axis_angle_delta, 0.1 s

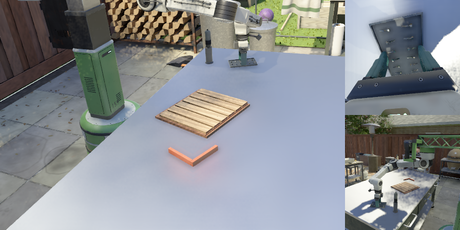R 681 304 782, 0 0 -100, 45 -90 0, 73. Base. Camera 1254 -1514 1559, -44 75 -50, 89 45 -10

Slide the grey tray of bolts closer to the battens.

position: 0.0 0.0 0.4; rotation: 1.00 -0.08 -0.04 0.1; gripper: 8.0
